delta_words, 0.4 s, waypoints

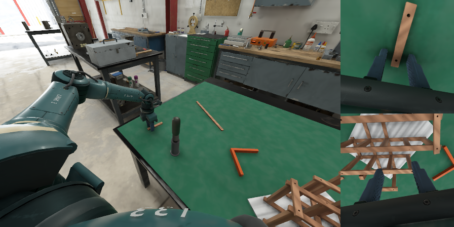R 438 277 88, 0 100 0, -86 0 51, 50. L -118 535 528, 0 100 0, 57 0 -82, 36. Base. Head 30 39. Camera 550, 0 63 77, 100 0 0

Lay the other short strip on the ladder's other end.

R right 0 L right 0 tipaway 0 close 36 B500501501 E499500
